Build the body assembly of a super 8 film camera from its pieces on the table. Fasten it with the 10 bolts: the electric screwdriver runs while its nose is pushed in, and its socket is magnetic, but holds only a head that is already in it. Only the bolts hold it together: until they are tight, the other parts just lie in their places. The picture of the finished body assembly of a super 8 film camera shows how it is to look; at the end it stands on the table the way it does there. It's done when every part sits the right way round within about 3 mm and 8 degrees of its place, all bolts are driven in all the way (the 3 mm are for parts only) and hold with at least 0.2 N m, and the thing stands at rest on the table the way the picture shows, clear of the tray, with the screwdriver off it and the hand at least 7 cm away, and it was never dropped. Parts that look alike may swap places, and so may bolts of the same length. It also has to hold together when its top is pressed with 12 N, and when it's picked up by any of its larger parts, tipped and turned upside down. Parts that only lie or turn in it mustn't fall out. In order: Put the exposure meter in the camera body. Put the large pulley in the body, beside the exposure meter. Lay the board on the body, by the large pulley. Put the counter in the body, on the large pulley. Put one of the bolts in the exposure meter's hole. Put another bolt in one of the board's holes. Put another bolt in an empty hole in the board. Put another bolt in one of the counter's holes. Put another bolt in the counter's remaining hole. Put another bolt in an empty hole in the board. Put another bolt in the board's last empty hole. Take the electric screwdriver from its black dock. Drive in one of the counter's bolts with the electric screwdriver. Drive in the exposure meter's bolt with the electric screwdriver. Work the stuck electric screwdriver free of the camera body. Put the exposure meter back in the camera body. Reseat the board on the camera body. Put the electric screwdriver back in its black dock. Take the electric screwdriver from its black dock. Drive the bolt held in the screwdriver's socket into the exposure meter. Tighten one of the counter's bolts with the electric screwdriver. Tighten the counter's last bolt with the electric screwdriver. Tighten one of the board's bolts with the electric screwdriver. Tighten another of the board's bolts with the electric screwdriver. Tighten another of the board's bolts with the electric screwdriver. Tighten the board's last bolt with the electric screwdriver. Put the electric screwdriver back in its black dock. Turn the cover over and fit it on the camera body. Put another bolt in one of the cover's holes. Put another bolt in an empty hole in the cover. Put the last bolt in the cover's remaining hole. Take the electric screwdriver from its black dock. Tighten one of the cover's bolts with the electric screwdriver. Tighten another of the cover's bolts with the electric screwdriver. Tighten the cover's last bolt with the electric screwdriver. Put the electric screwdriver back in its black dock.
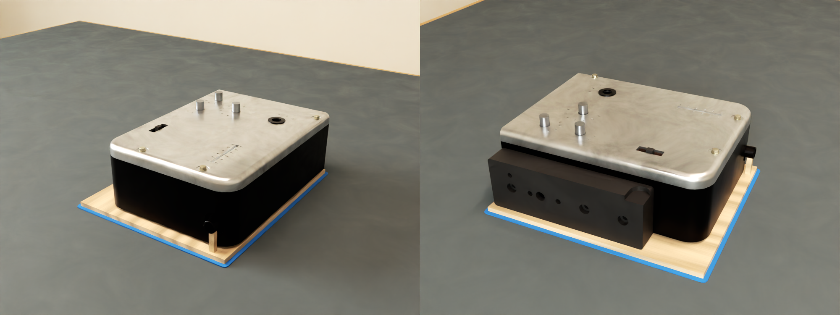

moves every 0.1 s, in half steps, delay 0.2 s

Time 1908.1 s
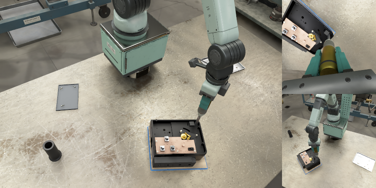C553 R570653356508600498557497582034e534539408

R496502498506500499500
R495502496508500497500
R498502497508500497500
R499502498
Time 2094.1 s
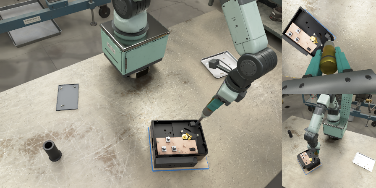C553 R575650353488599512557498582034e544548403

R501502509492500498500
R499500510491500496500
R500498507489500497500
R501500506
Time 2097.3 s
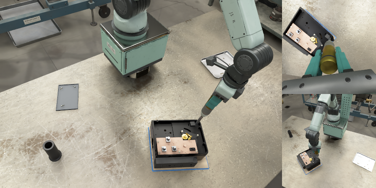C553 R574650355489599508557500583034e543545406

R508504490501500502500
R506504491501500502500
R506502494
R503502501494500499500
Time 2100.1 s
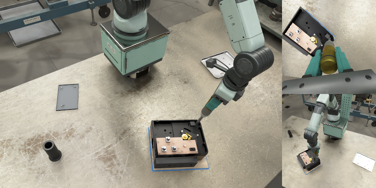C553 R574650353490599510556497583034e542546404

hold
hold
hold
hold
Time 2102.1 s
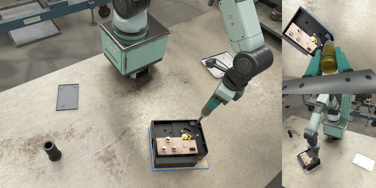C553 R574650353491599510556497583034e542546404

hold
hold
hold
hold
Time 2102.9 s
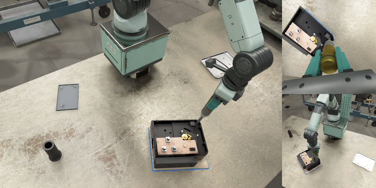C553 R574650353491599510556497583034e542546404

hold
hold
hold
hold
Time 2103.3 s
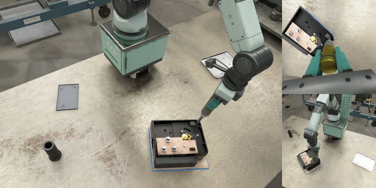C553 R574650354491599509556498583034e542546404

hold
hold
hold
hold
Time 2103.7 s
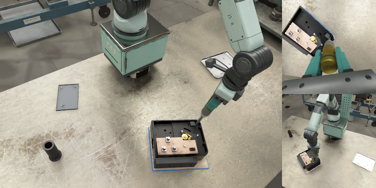C553 R574650353491599510556497583034e542546404

hold
hold
hold
hold
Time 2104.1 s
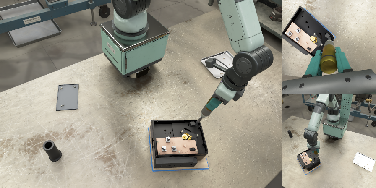C553 R574650353491599510556497583034e542546404

hold
hold
hold
hold
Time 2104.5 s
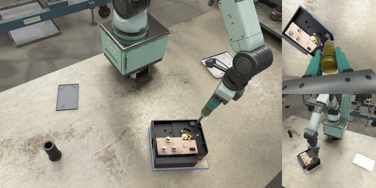C553 R574649353491599510556497583034e542546404

hold
hold
hold
hold
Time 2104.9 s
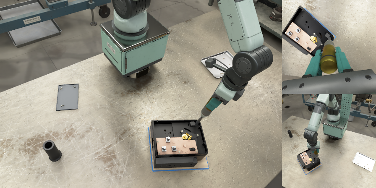C553 R574649353491599510556497583034e542546404

hold
hold
hold
hold
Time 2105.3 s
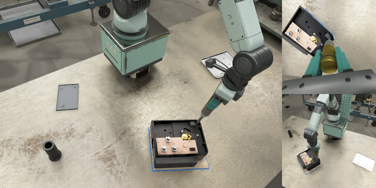C553 R574649353491599510556497583034e542546404

hold
hold
hold
hold
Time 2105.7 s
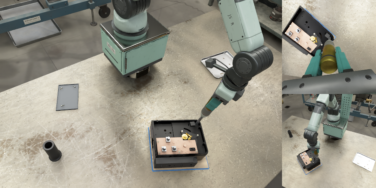C553 R574649353491599510556497583034e542546404

hold
hold
hold
hold
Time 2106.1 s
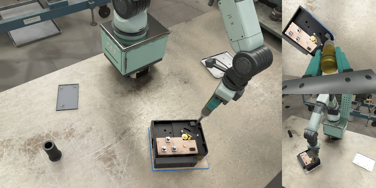C553 R574649353491599509556497583034e542546404

hold
hold
hold
hold
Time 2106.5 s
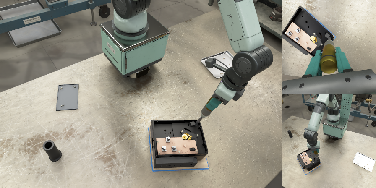C553 R574649353491599510556497583034e542546404

hold
hold
hold
hold
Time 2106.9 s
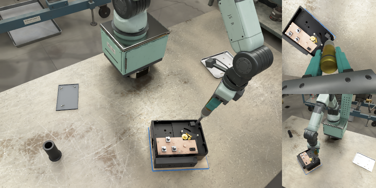C553 R574649353491599510556497583034e542546404

hold
hold
hold
hold
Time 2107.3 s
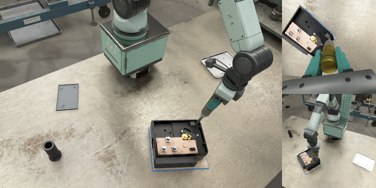C553 R574649353491599509556497583034e542546404

hold
hold
hold
hold
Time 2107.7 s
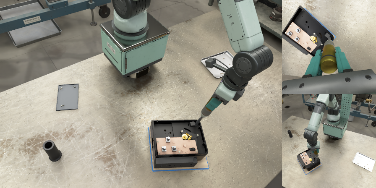C553 R574649353491599509556497583034e542546404

hold
hold
hold
hold
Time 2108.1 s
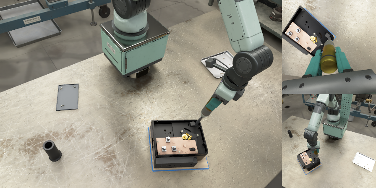C553 R574649353491599510556497583034e542546404

hold
hold
hold
hold
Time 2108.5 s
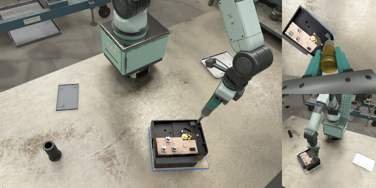C553 R574649353491599509556497583034e542546404

hold
hold
hold
hold
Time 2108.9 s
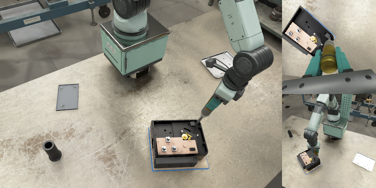C553 R574649353491599510556497583034e542546404

hold
hold
hold
hold
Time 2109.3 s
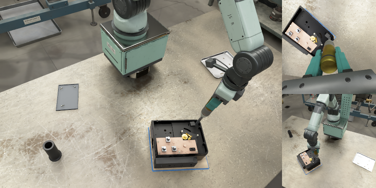C553 R574649353491599510556497583034e542546404

hold
hold
hold
hold
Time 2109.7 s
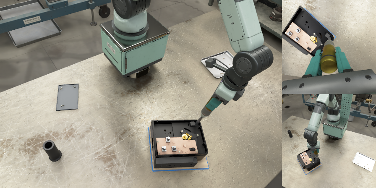C553 R574649353491599509556497583034e542546404

hold
hold
hold
hold
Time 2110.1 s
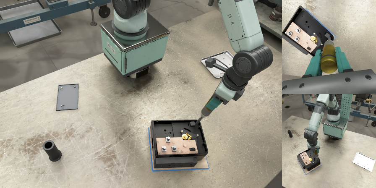C553 R574649353491599509556497583034e542545404

hold
hold
hold
hold
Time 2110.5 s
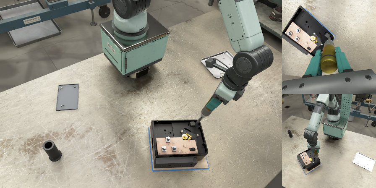C553 R574649353491599509556497583033e542546404

hold
hold
R502502499502502499500
R502502499
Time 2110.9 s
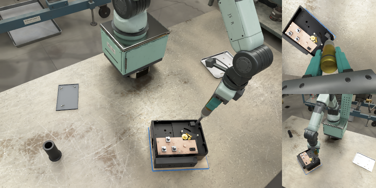C553 R574649353491599509556497583034e542545404

R501502497503500501500
hold
R499504498503500501500
R500502500
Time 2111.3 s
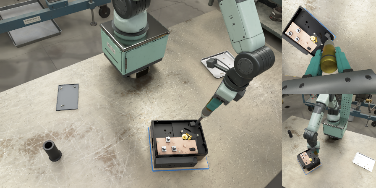C553 R575649353490599510556497582033e542546404

hold
R498502501
hold
hold
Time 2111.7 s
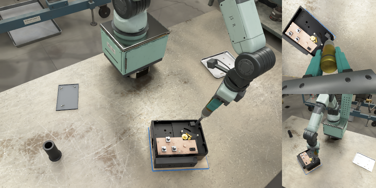C553 R574649353490599511557497582034e542546403

hold
hold
hold
hold
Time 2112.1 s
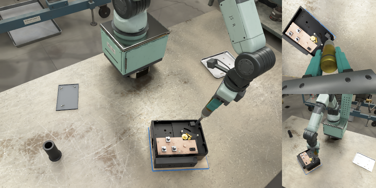C553 R574649353490599511557497582033e542546403

hold
hold
hold
hold
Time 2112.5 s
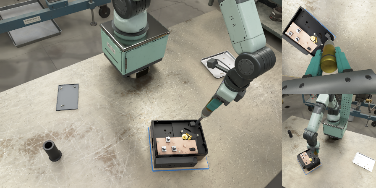C553 R574649353490599511557497582033e542547403

hold
hold
hold
hold
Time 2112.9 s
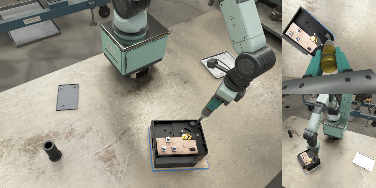C553 R574649353490599511557497582033e543547403

hold
hold
hold
hold
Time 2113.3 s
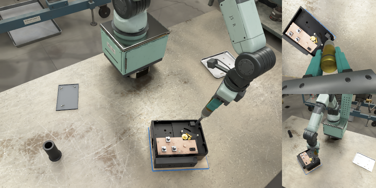C553 R574649353490599511557497582033e542547403

hold
hold
hold
hold
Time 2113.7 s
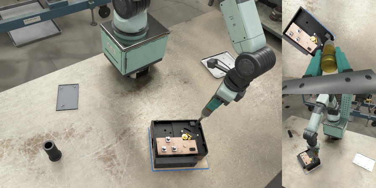C553 R574649353490599511557497582033e542547403

hold
hold
hold
R500504500
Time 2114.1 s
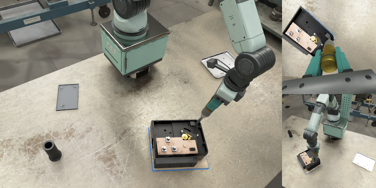C553 R574649353490599511557497582033e542546403

R500502500
hold
hold
hold
